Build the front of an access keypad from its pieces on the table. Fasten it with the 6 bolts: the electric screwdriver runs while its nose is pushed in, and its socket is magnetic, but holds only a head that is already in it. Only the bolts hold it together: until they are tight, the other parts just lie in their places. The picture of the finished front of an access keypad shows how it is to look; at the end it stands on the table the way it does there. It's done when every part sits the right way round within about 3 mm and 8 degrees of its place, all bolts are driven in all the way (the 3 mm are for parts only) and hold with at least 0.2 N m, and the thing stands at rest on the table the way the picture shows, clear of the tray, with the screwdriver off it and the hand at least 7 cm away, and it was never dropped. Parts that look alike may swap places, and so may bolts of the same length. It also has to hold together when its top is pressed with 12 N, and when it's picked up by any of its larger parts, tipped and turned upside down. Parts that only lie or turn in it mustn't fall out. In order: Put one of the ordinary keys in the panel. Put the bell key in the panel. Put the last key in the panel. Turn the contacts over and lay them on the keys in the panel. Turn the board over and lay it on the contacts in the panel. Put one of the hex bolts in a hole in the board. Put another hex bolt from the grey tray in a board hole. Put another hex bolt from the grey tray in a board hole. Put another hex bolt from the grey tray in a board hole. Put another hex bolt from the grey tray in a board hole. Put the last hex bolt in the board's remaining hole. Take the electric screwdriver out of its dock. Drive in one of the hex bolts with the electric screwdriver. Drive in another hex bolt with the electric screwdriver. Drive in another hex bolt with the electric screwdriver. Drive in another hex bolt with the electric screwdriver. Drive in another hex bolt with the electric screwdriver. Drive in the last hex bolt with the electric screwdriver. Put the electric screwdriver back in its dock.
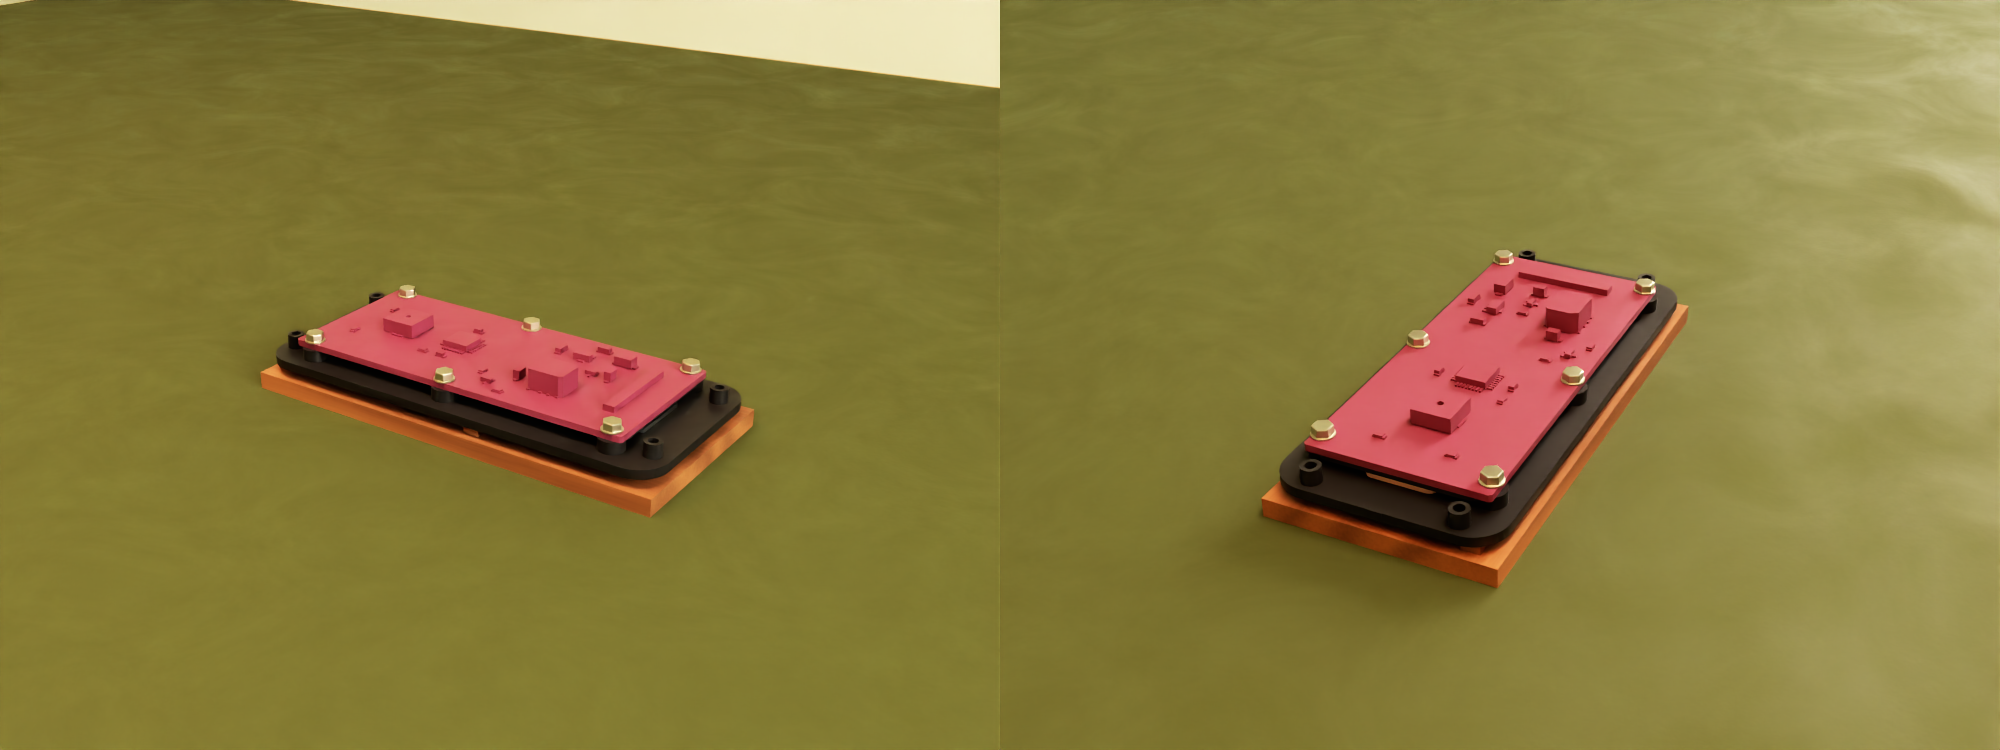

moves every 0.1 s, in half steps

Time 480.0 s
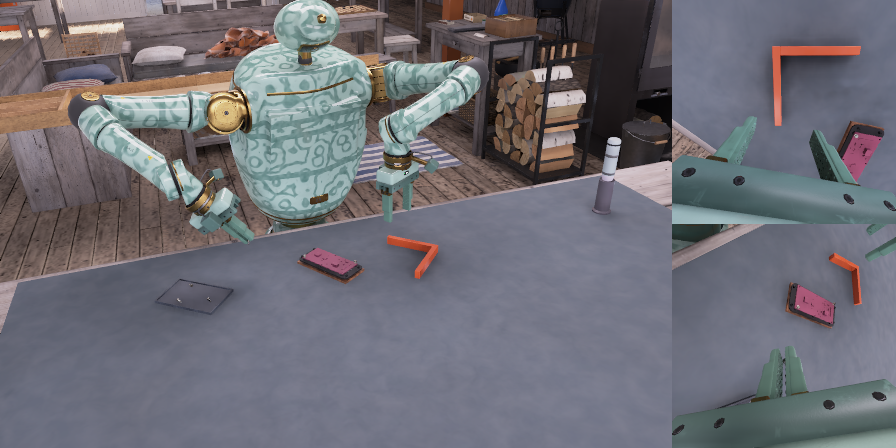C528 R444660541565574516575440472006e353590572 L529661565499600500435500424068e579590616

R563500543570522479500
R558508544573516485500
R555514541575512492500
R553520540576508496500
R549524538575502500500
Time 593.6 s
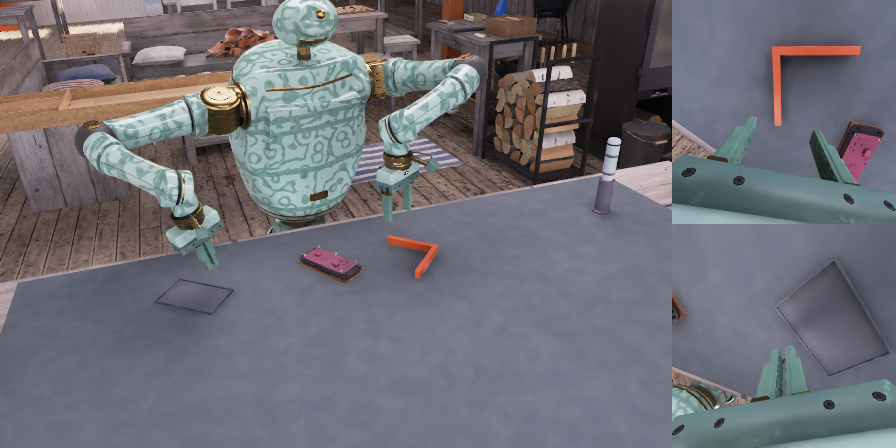C528 R421670532517596520433527431006e355605566 L529661565499600500435500424068e578589617

R569468522515448462500
R572472522515448460500
R571476520512450457500
R571480520509450454500
R569484522506454452500
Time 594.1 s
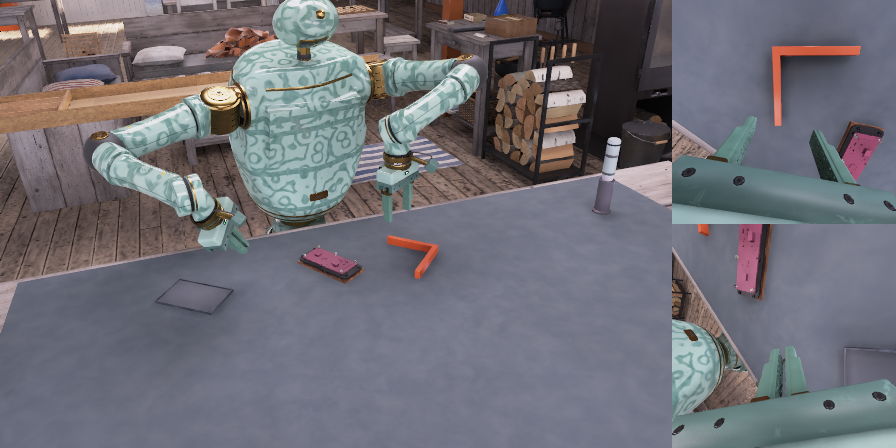C528 R440663537537582543486551415006e362609558 L529661565499600500435500424068e578589617

R568486520504456450500
R568492520501458448500
R568498520500462446500e533522476
R569504522500466443500
R568506520497468441500
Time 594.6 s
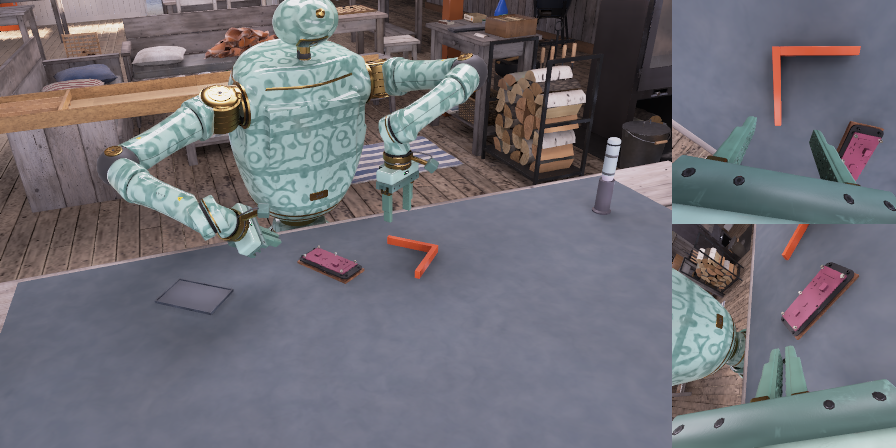C528 R458663542553559561541545421006e371616551 L529661565499600500435500424068e578589617

R566512519495470439500
R563516516495474439500
R560518516494478441500
R555520517494482446500
R545524513493488456500
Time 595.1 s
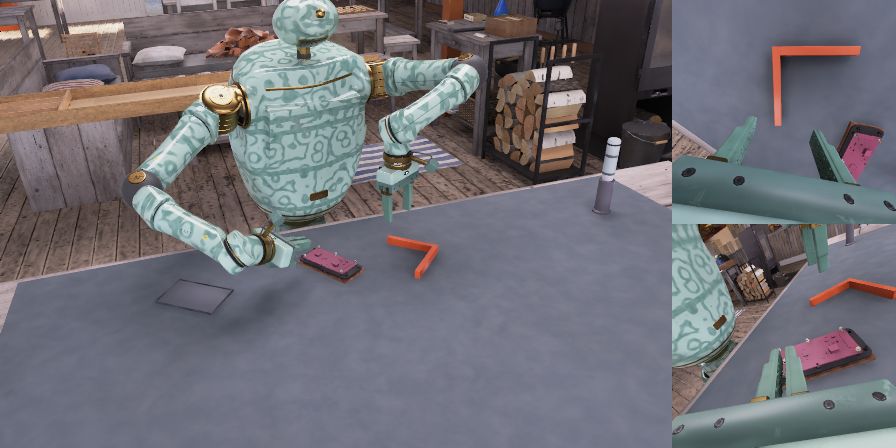C528 R475668546562531572573511432006e383629547 L529661565499600500435500424068e578589617

R532528510497494468500
R517526505498496482500
R507522504498498493500
R503512503500500497500
hold
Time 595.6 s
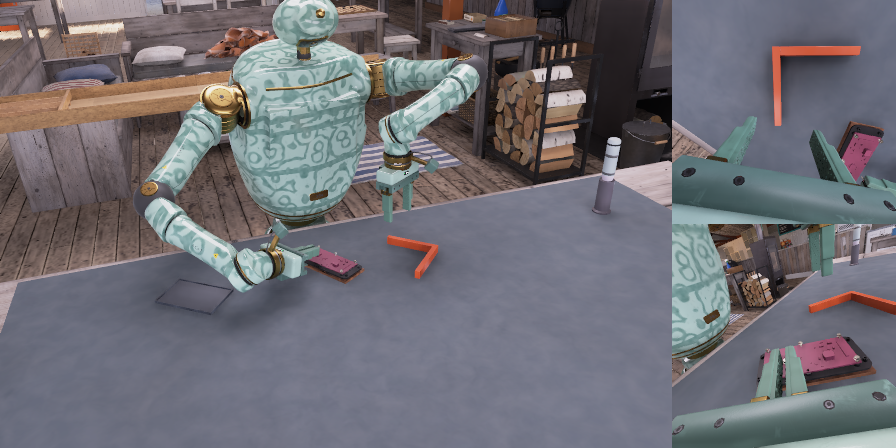C528 R478674547564524573575501434006e389636547 L529661565499600500435500424068e578589617

hold
hold
hold
hold
hold
R499500501
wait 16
R501498499
R507498495
R513498488
R520498480
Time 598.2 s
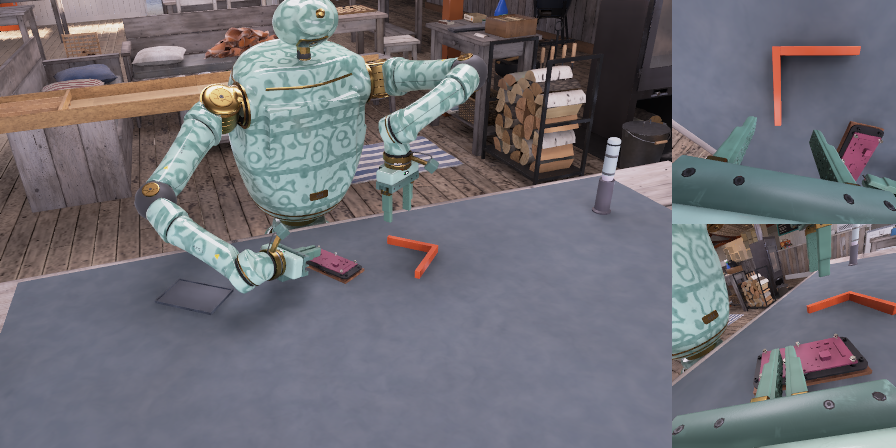C528 R480674546564524573575501434006e390636547 L529661565499600500435500424068e578589617

R522502479
R513508488
R505510497
hold
hold
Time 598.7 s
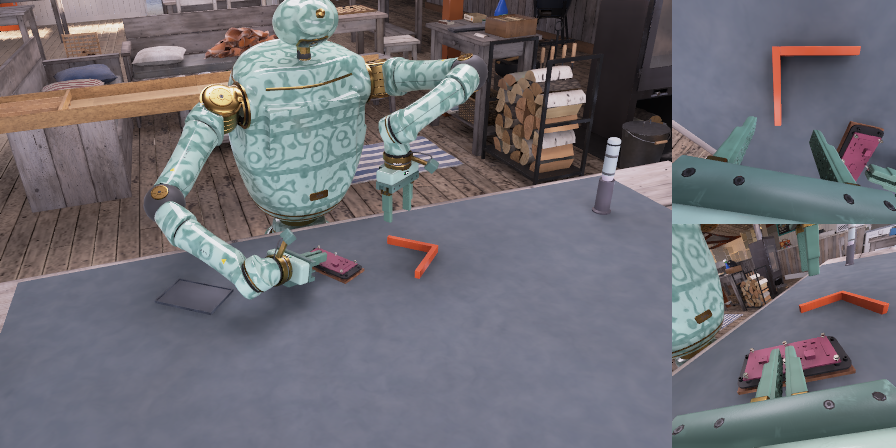C528 R483675543564524573575501434006e395637546 L529661565499600500435500424068e578589617

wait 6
R500500500
R500502500
R499504501
R499504501
hold
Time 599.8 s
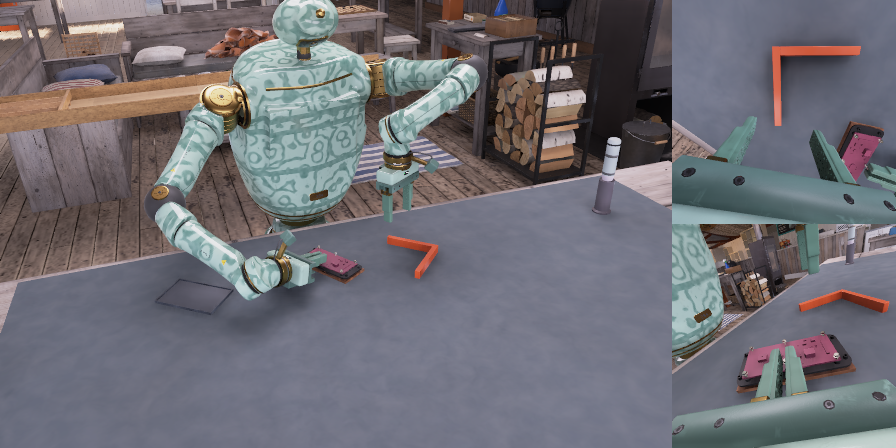C528 R483676543564524573575501434006e395638546 L529661565499600500435500424068e578589617

R501502501
hold
R499502501
R499504499
hold
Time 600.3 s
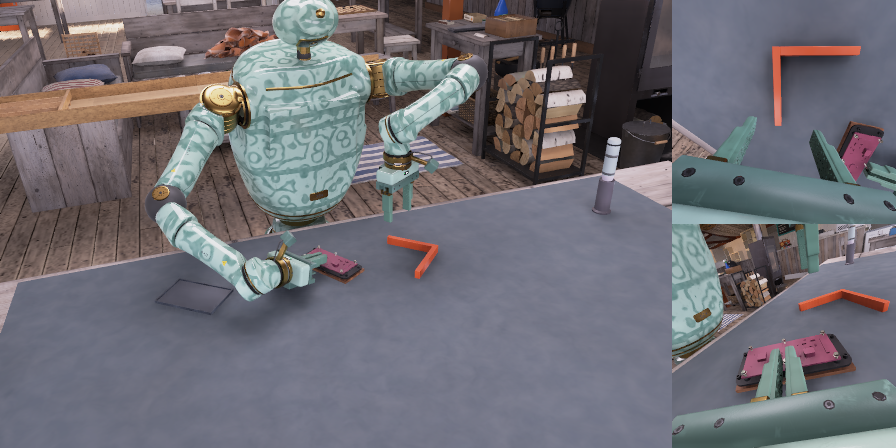C528 R483676543564524573575501434006e396638546 L529661565499600500435500424068e578589617

R500500500
hold
hold
hold
hold
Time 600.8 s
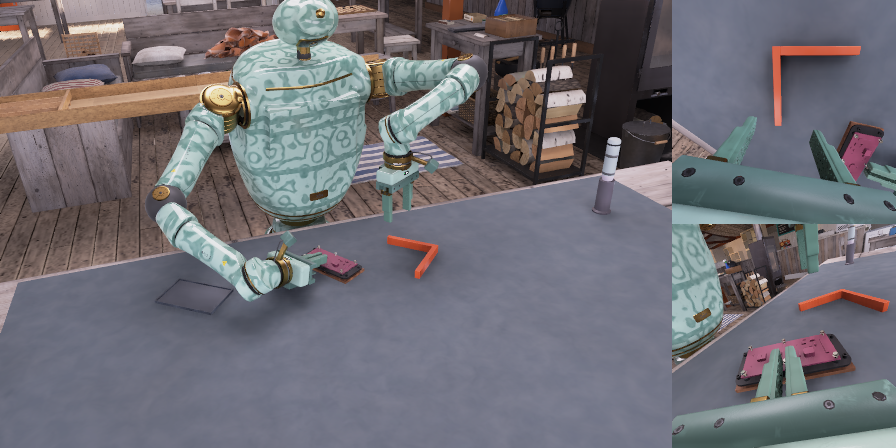C528 R483676543564524573575501434006e396638546 L529661565499600500435500424068e578589617

hold
hold
hold
hold
hold
hold
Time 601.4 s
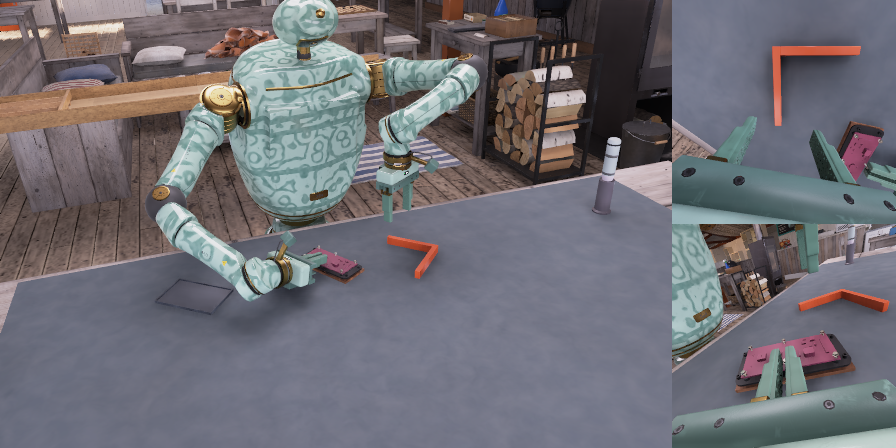C528 R483676543564524573575501434006e396638546 L529661565499600500435500424068e578589617

R499500499
hold
R500500500
R500500503
hold
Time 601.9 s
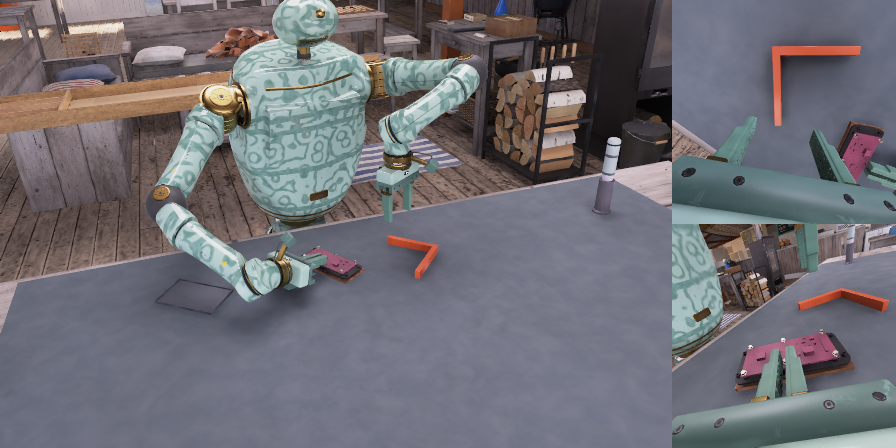C528 R483677543564524573575501434006e396638546 L529661565499600500435500424068e578589617

R499502501
hold
R497502500
R499502499
R500502500
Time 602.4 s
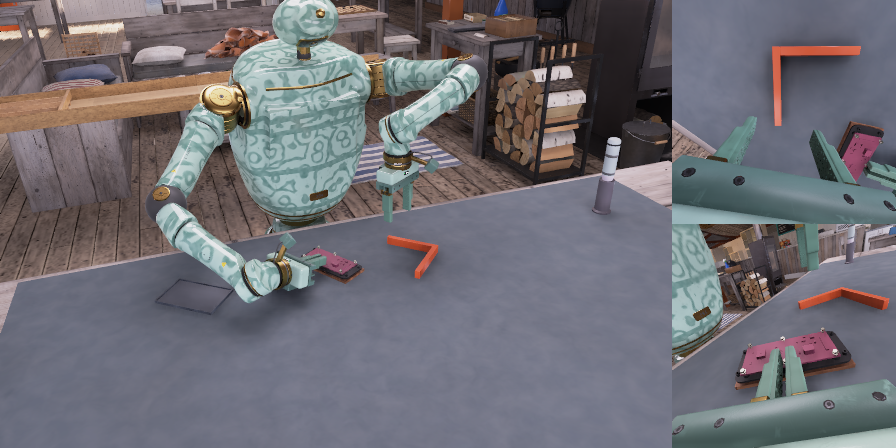C528 R482678543564524573575501434006e396638546 L529661565499600500435500424068e578589617

R501502501
R501502501
R501502501
R500502503
R499502501
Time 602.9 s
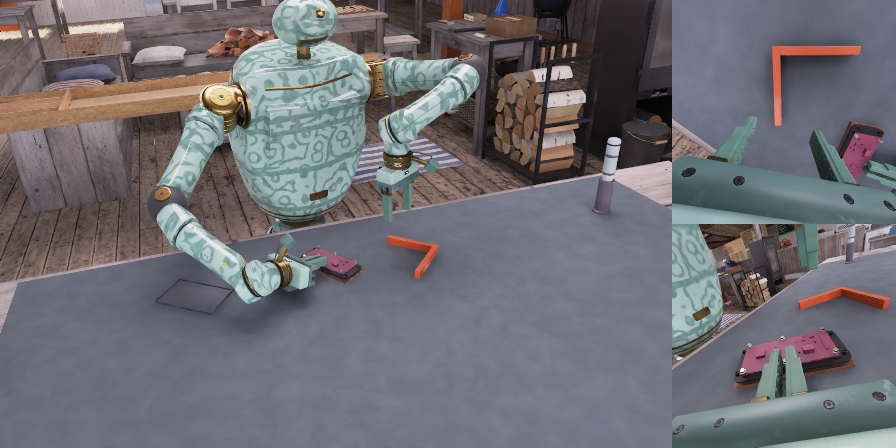C528 R483678543564524573575501434006e396638546 L529661565499600500435500424068e578589617

hold
hold
hold
hold
hold
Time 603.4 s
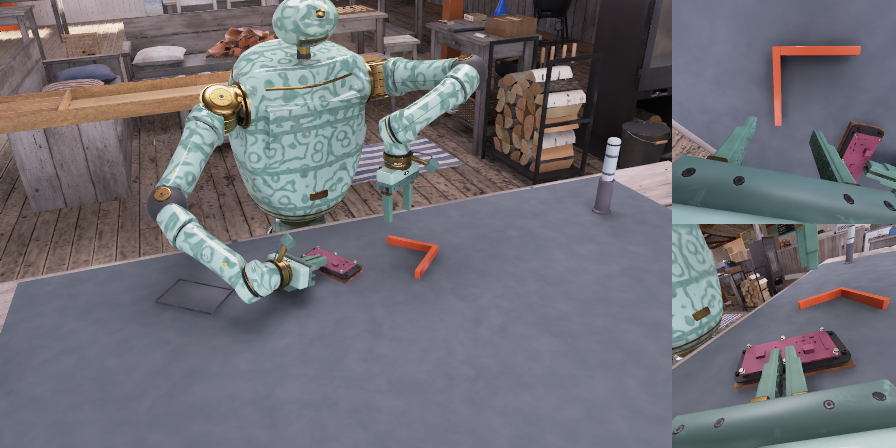C528 R483678543564524573575501434006e396638546 L529661565499600500435500424068e578589617

Re501526514
hold
hold
hold
hold
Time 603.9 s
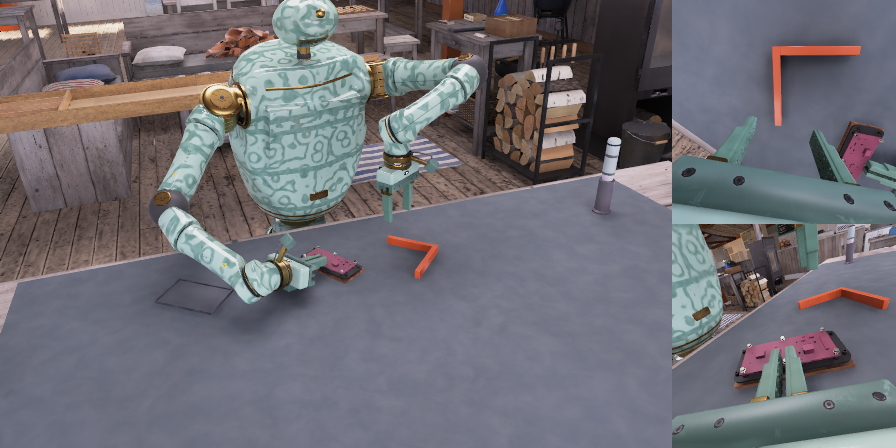C528 R483678543564524573575501434006e396642548 L529661565499600500435500424068e578589617

hold
hold
hold
hold
hold
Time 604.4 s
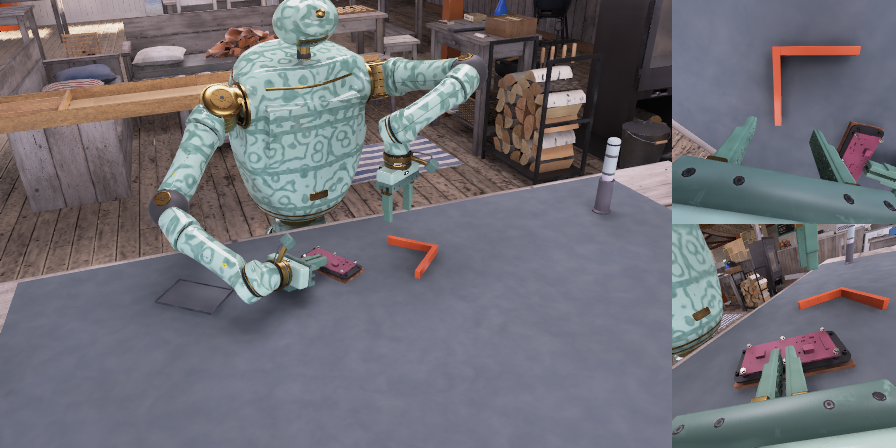C528 R483678543564524573575501434006e396642548 L529661565499600500435500424068e578589617

hold
hold
hold
hold
hold
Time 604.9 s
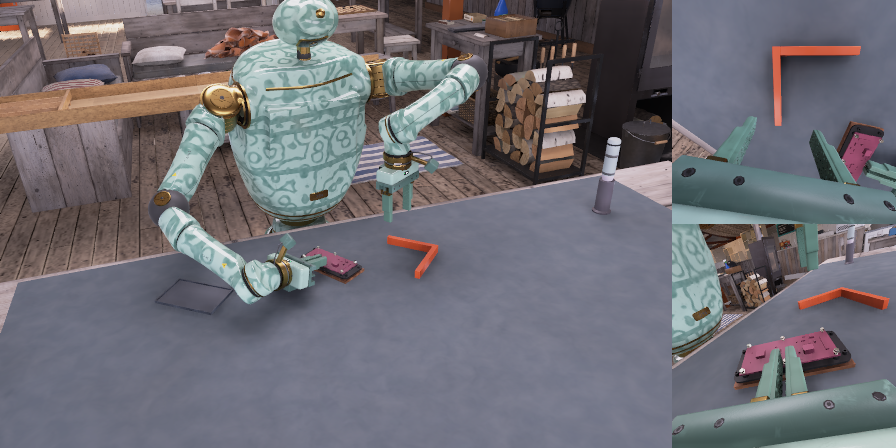C528 R483678543564524573575501434006e396642548 L529661565499600500435500424068e578589617

hold
hold
hold
hold
hold
